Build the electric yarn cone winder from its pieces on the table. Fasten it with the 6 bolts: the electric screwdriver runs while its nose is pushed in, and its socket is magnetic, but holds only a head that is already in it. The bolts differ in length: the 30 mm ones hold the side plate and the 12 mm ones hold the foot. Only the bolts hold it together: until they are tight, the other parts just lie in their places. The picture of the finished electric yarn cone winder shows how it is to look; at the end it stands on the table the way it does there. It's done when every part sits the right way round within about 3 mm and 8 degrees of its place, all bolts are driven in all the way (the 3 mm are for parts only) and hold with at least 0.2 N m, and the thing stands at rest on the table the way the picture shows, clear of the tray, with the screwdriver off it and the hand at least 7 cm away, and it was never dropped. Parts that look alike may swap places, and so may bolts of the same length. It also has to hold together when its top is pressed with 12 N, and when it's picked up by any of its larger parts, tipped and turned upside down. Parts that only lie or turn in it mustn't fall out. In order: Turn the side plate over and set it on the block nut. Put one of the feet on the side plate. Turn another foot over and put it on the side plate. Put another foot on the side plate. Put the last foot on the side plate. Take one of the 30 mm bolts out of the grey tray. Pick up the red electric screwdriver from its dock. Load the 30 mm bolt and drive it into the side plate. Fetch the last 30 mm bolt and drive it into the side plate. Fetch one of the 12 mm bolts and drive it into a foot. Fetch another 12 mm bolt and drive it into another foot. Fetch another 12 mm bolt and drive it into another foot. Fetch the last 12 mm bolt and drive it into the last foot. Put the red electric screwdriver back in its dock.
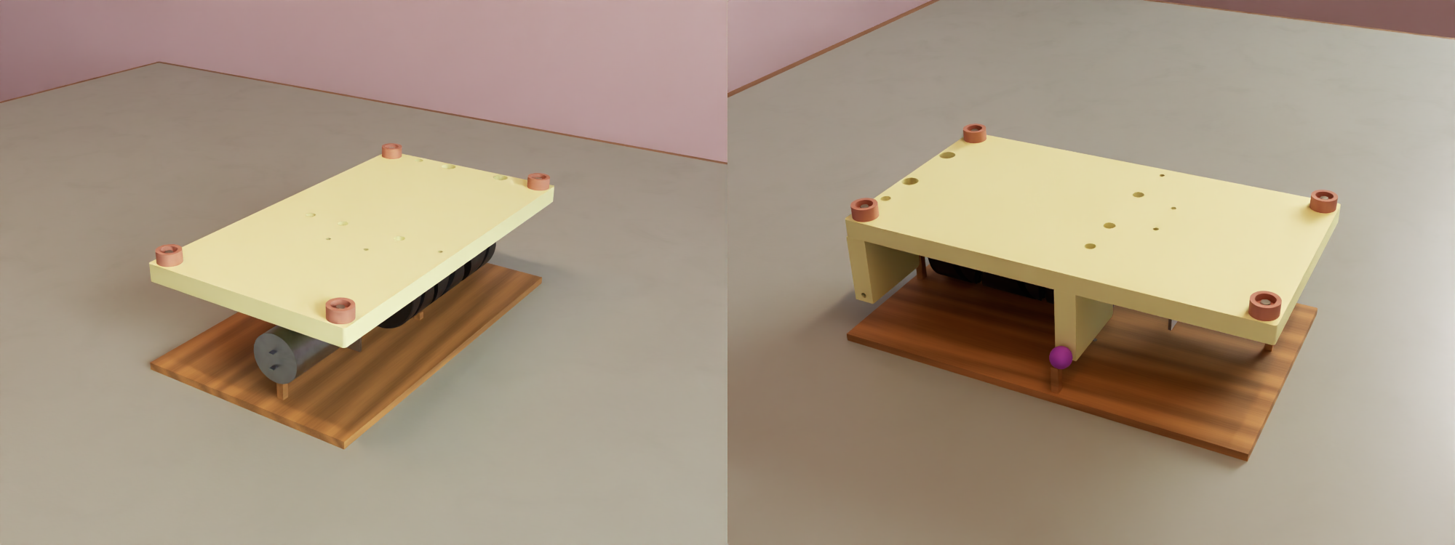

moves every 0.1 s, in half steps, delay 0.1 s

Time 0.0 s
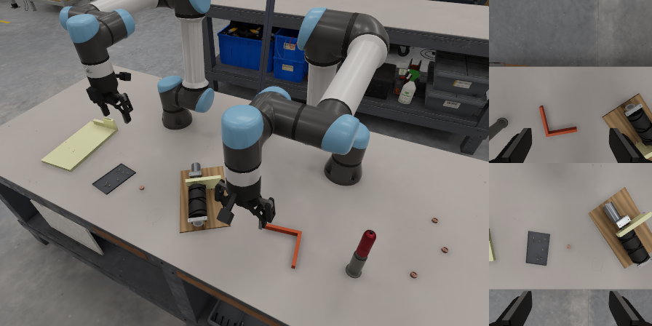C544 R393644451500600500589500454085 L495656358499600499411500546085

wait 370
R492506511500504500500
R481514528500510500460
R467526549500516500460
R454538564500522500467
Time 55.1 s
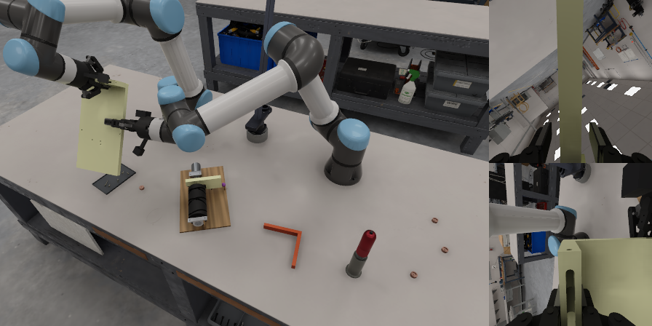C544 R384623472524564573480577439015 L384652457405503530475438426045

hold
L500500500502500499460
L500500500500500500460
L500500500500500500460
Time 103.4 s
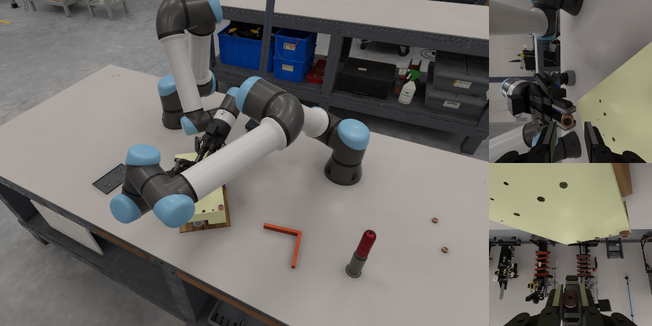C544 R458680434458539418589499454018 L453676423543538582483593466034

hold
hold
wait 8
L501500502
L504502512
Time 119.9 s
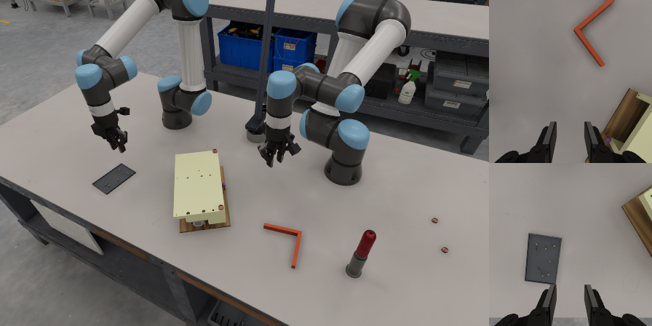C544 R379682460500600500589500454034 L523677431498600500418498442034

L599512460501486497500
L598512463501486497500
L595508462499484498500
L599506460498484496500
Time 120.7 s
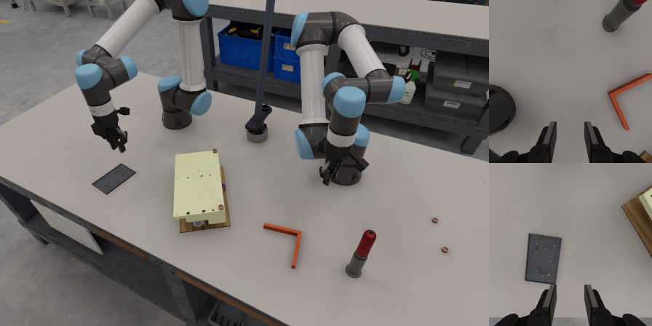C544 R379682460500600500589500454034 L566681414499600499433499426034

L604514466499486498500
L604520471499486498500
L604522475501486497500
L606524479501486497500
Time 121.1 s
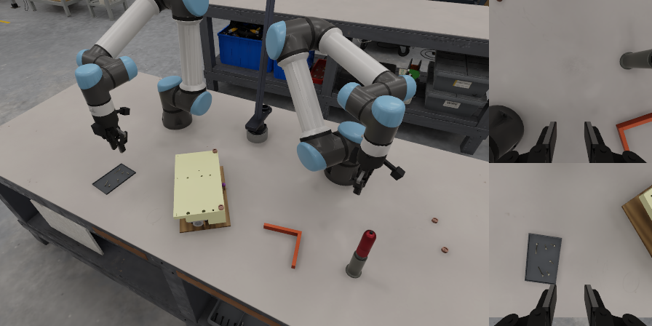C544 R379682460500600500589500454034 L588684407499600499441499419034

L608528482499486498500
L604532487499486498500
L605538493501486497500
L601540500500486496500
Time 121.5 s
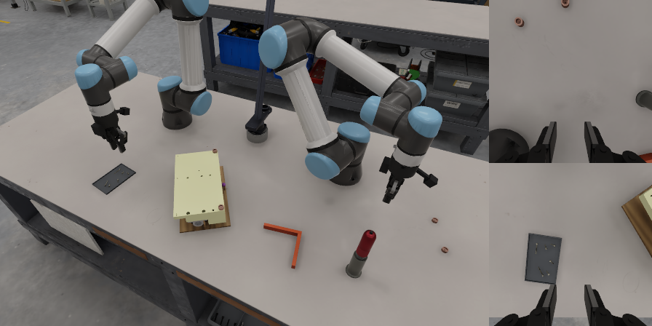C544 R379682460500600499589500454034 L608689403499600500449499414034

L598546503498486496500
L598550506499488498500
L598552510501488497500
L597554509500488496500
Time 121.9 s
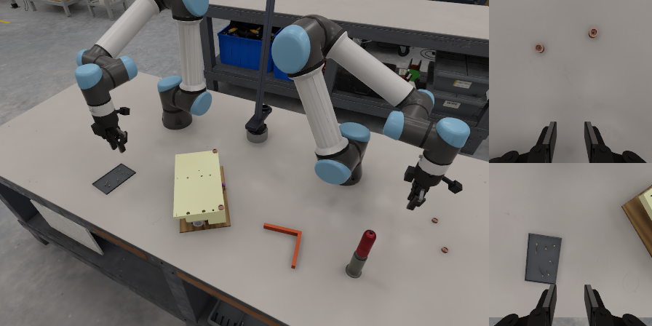C544 R379682460500600499589500454034 L632699404499600500459499409034

L597556504498488496500
L591558502499488498500
L587556502501490497500
L564552503500494496500
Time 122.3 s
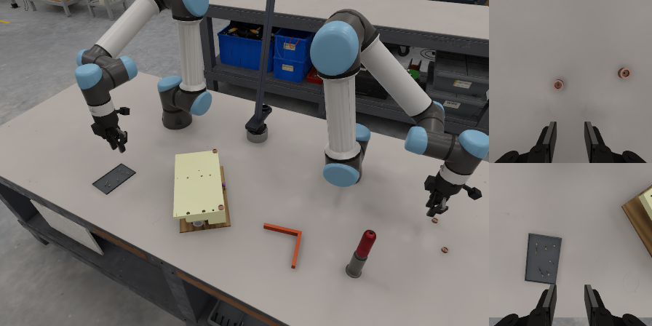C544 R379682460500600500589500454034 L652711405499600500467499406034

L537546501498496496500
L515532499
hold
L502502499
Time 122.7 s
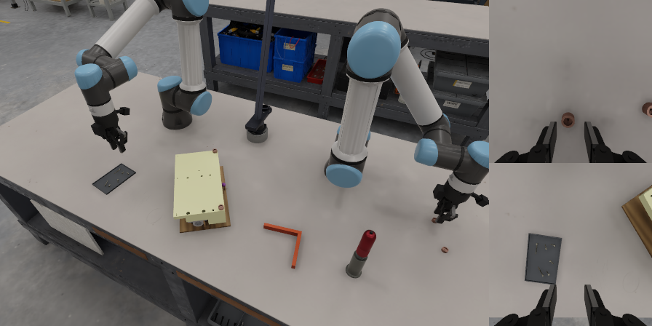C544 R379682460500600500589500454034 L661720405500600500470500404034

hold
hold
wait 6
L500502500
L500512504
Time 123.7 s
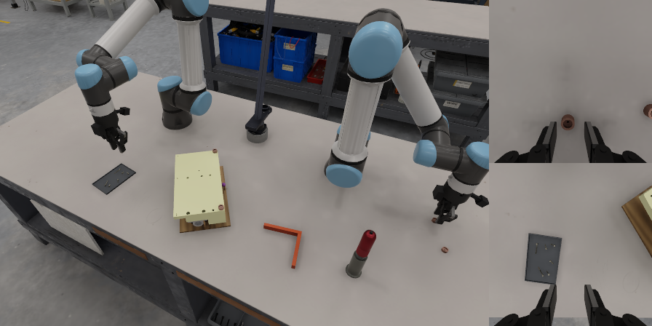C544 R379682460500600500589500454034 L662721405501600499470500404034

L501520506
L500522504
L500516500
hold
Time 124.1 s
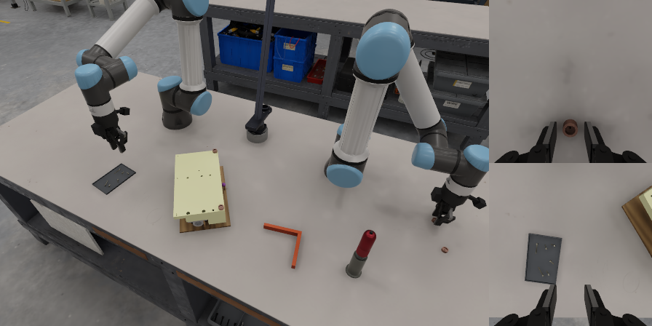C544 R379682460500600500589500454034 L662725406501600500470500404034

L500502500
L500500500500500500478
hold
hold
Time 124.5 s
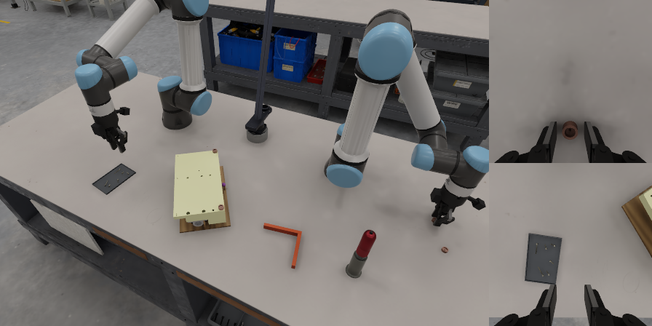C544 R379682460500600500589500454034 L662725406501600500470500404023

hold
hold
L500502500500500500493
L500500500500500500504
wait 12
L498494501
L495474503
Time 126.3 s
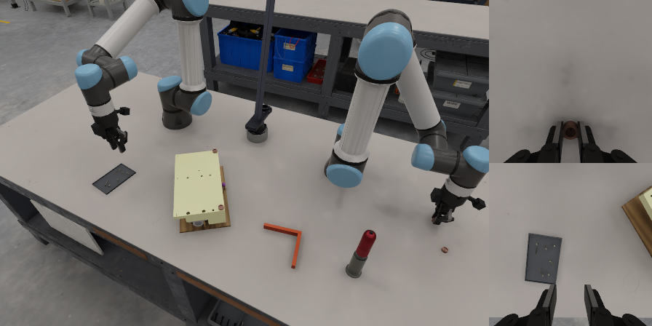C544 R379682460500600500589500454034 L662725406500600500470500404018

L481456503
L456450498500504500500
L431452497
L412456500501506502500
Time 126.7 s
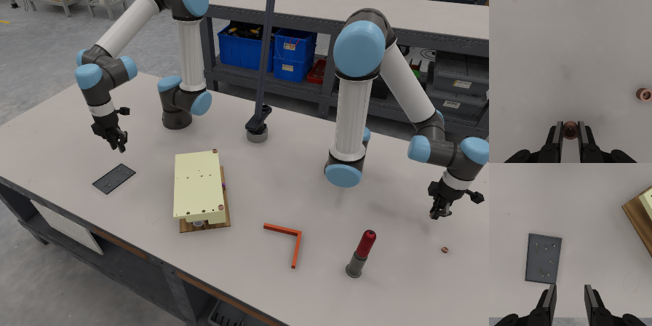C544 R379682460500600500589500454034 L655716406501600499469499405018

L402462499501506502500
L399468496501506502500
L401474495501506502500
L400476498502506504500
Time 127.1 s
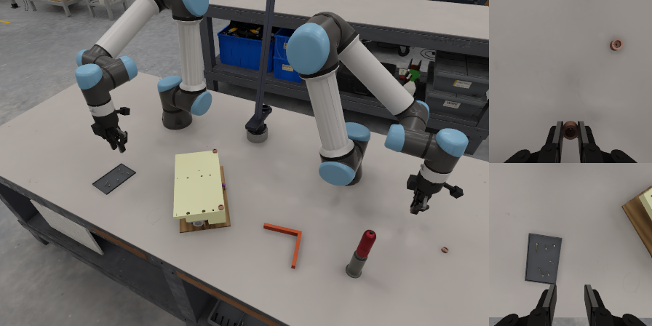C544 R379682460500600500589500454034 L634708406502600499465500406018

L398478499502508504500
L394480499501508502500
L394482501499506503500
L394482501499506503500
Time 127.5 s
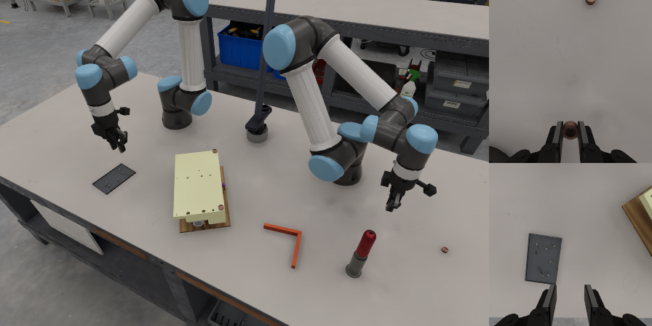C544 R379682460500600500589500454034 L612704405502600499460500408018

L398486499502508504500
L395490498502508504500
L395492498499508503500
L391490498499508503500
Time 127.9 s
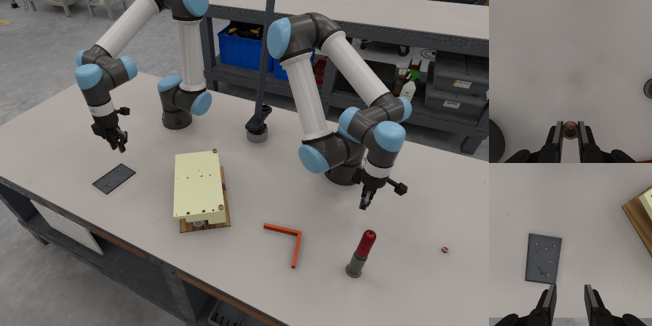C544 R379682460500600500589500454034 L589701405501600500455500411018

L391490498499508503500
L390494496499508503500
L389496494499508503500
L391498493501508502500
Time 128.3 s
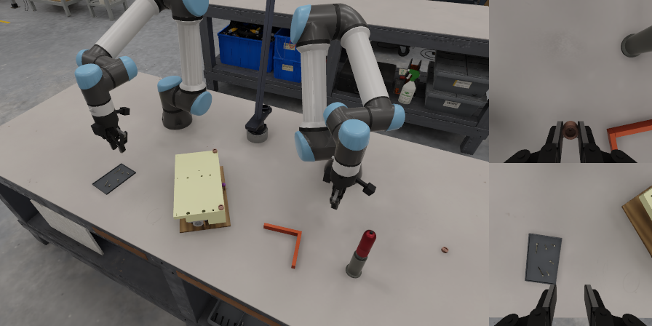C544 R379682460500600500589500454034 L569699405501600499451500413018

L392496495499508503500
L388492497500508504500
L391490498500508504500
L391492493501508502500
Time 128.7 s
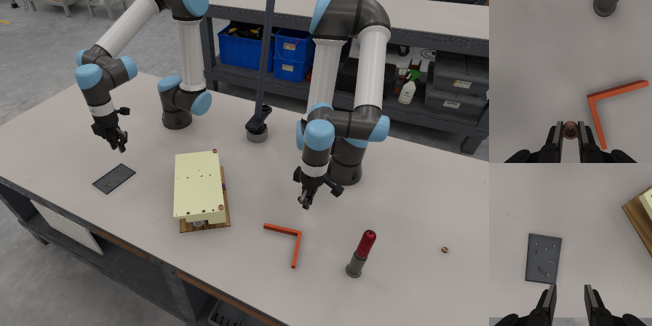C544 R379682460500600500589500454034 L543698404501600499445500417018

L393494492501508502500
L393492497499508503500
L397492501500508504500
L397492501502508504500
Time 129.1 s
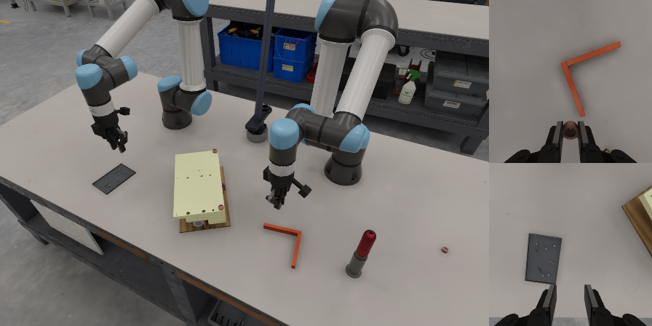C544 R379682460500600500589500454034 L520696403501600499440500420018

L395492498501506502500
L392494495499506503500
L390496496499508503500
L389496499501508502500
